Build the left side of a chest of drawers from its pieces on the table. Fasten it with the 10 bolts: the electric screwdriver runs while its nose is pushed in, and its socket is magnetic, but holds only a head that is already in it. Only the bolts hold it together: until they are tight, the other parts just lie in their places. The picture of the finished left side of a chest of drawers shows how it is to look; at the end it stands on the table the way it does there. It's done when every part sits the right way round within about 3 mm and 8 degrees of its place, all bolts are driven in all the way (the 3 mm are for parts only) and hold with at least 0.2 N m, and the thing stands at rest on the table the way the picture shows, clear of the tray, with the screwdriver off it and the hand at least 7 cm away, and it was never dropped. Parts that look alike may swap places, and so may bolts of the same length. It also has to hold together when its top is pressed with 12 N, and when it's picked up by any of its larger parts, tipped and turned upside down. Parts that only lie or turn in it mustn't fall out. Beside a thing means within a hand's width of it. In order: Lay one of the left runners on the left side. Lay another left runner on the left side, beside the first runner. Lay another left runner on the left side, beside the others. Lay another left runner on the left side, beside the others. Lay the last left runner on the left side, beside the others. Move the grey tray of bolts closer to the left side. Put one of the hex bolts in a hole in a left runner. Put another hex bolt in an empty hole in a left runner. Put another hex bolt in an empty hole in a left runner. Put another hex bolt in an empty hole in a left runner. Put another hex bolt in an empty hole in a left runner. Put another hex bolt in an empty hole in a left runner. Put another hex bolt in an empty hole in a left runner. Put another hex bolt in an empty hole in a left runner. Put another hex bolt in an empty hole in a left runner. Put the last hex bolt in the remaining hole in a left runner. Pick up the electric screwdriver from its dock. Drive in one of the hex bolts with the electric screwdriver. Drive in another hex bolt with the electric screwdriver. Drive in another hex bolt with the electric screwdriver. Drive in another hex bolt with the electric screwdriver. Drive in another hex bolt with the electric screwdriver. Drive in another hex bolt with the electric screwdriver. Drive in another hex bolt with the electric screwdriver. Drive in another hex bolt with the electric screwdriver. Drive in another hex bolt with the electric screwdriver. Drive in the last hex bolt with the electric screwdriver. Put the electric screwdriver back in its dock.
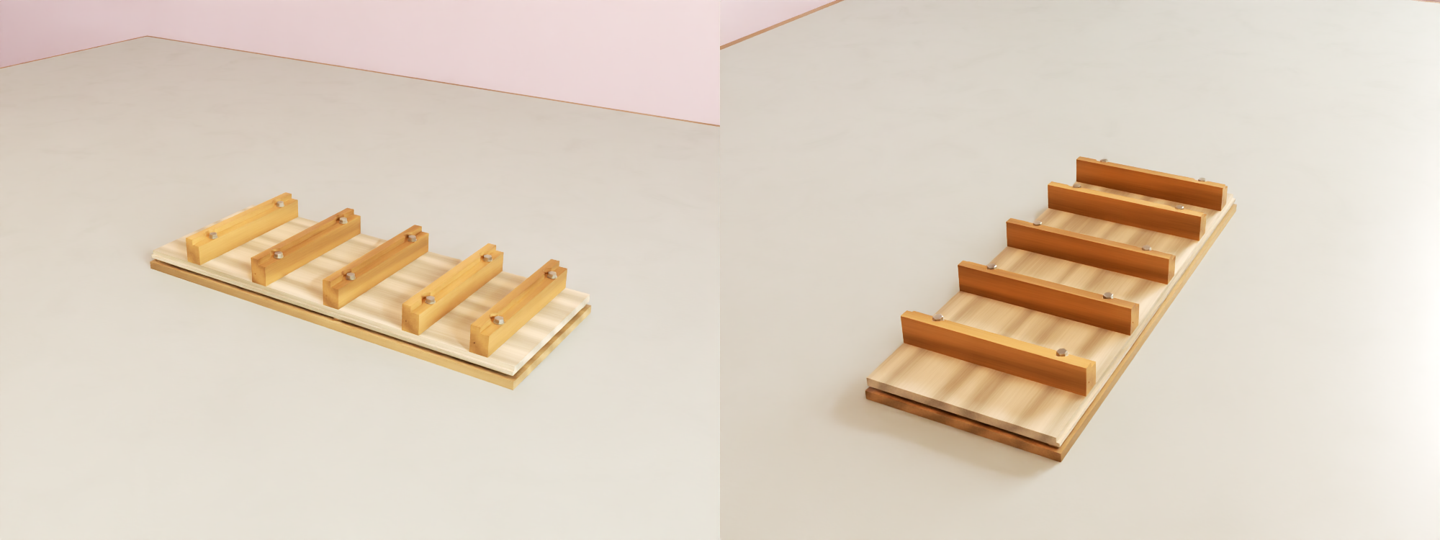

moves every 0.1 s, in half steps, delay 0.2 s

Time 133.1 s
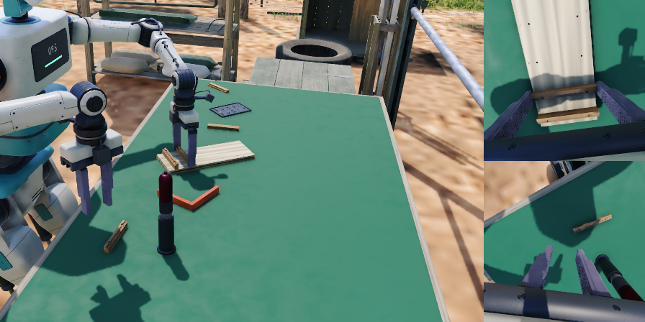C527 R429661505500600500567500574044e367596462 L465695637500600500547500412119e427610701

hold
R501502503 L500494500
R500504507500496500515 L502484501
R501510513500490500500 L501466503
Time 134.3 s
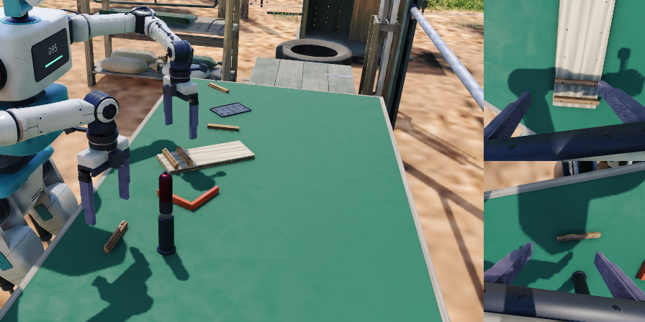C527 R432672520500600500540500592117e378598465 L460675647500600499569499427128e420602710

R505548528501478498500 L475472548502462501500
R503546517501486498500 L475472544501464503500
R502540508500492500500 L477474542499466502500
R501530503 L479478539500470500500
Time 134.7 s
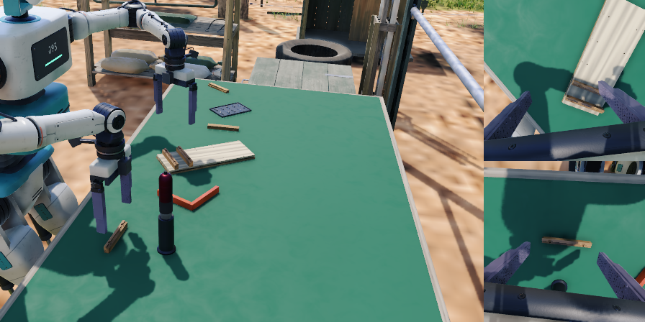C527 R433682528500600500522500598128e386602469 L454668658500600499587500450128e411599718

R500518500 L484480535502474501500
R501508498 L487484527502480501500
L487490523502484501500
L490492515500488500500
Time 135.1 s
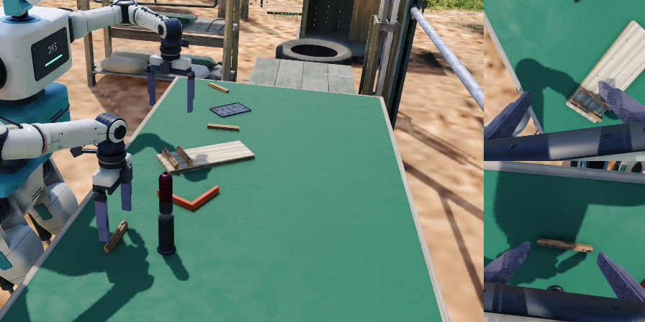C527 R433688528500600500519500598128e388604470 L450663666500600499596500470128e403598724

L494494508499492502500
L498496506
hold
hold
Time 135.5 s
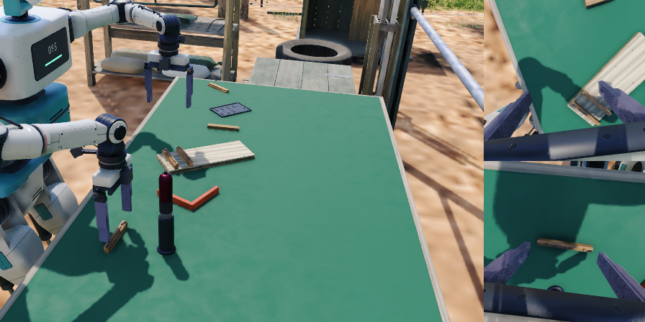C527 R433688528500600500520500598128e388605470 L448661669499600499598501478128e399598726

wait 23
R499504502
R499508502
R497516501
R497528501
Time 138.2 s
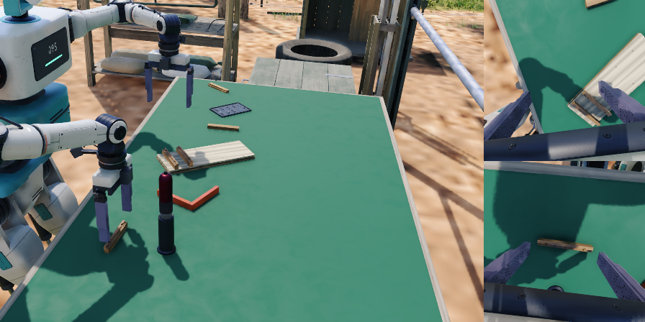C527 R433689528500600500520500598128e388605470 L448661669499600499598501478128e399598726

R496534502
R499532502
R499526502
R500518500
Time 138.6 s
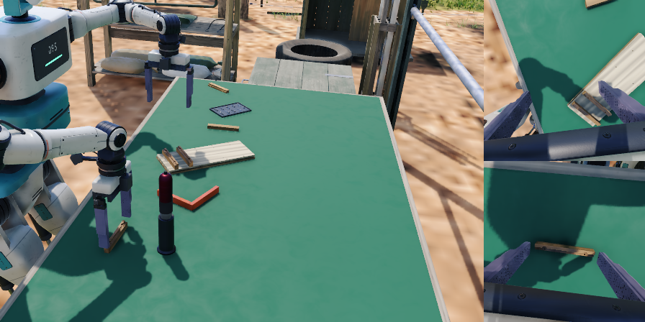C527 R433694528500600500520500598128e388607470 L448661669499600499598501478128e399598726

R500510500
R500504500
hold
R500500500501500498485
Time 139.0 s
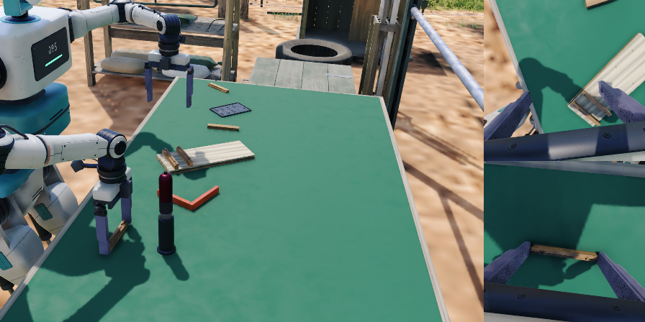C527 R433698528500600500520500598128e389609471 L448661669499600499598501478128e399598726

hold
hold
hold
hold
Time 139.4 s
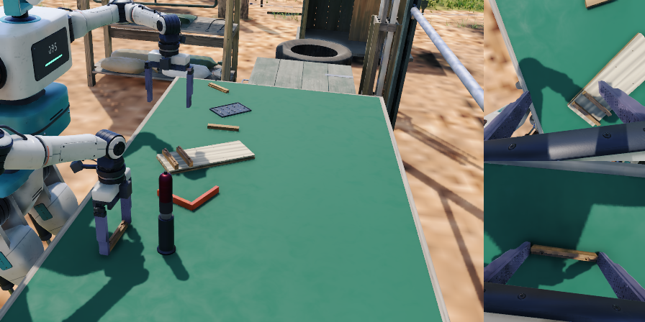C527 R433698529501600501520499598128e388609471 L448661669499600499598501478128e399598726

hold
hold
R500500500500500500490
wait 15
R500498500
R500492500
R499480502
R499462502e501478498
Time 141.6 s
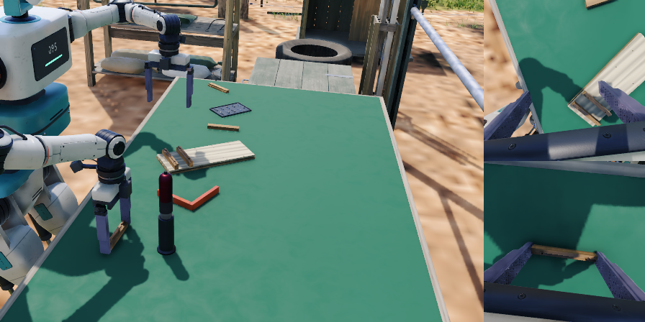C527 R433698529501600501520499598119e388609471 L448661669499600499598501478128e399598726

R502446501499502502500
R502432504499508502500
R503420509500514500500
R503414514500522500500
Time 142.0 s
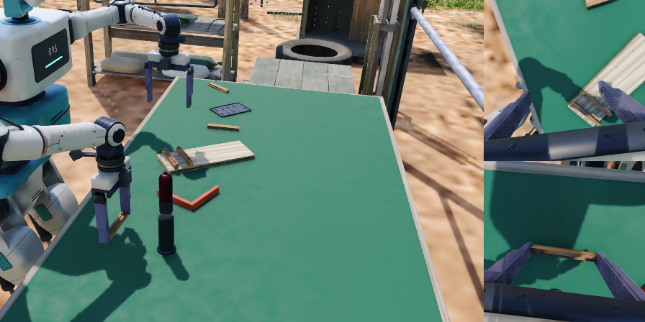C527 R433688529501600500521500598119e388605470 L448661670499600499598501478128e399599726

R503412521501530503500
R501414527501534503500
R500420529500534500500
R499424531500534500500e519460515
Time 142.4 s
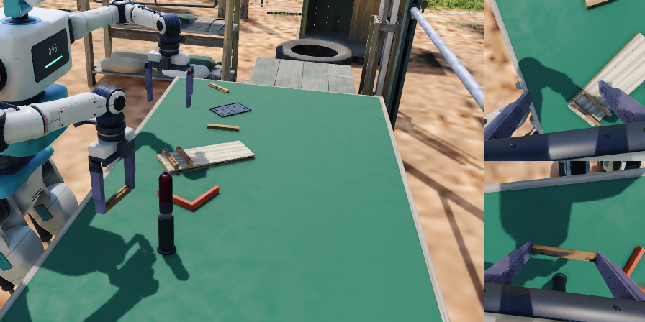C527 R433669533500600500540499592119e389598470 L448661669499600499598501478128e399599726

R500426532500534500500
R503426531500536500500
R503428528502536501500
R504432527502532501500
